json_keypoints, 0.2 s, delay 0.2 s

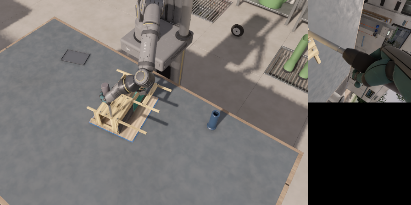R 545 146 257, -7 -85 -52, 99 -1 -13, 0, tips 13 40 103, 16 46 103, 4 28 98. Base. Camera 972 724 1138, -48 -35 -81, -60 80 1
{"arm": {"points": [554.0, 248.2, 319.3, 535.1, 146.3, 258.0, 555.0, 146.2, 255.4], "thumb": [12.5, 40.1, 103.0], "index": [16.3, 46.4, 103.1], "middle": [4.2, 28.1, 97.7]}, "base": [0.0, 0.0, 0.000]}

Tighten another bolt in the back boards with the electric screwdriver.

{"arm": {"points": [553.3, 248.0, 315.1, 534.3, 146.2, 253.6, 554.2, 146.1, 250.9], "thumb": [16.7, 54.2, 96.9], "index": [16.6, 35.6, 99.0], "middle": [4.7, 27.7, 97.7]}, "base": [0.1, 0.2, 0.000]}
